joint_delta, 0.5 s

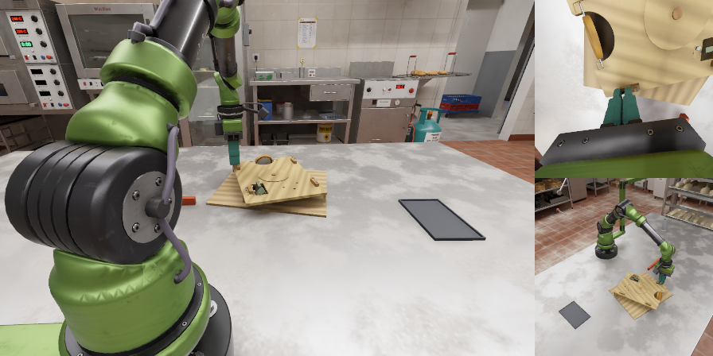R joints 19 44 20 82 -35 67 -111, 501 -46 58, 1 0 -100, -99 -15 -1, 6. Camera -174 -122 314, 90 -2 -43, -3 -100 -1

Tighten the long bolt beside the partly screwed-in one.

R438498406483574504891498
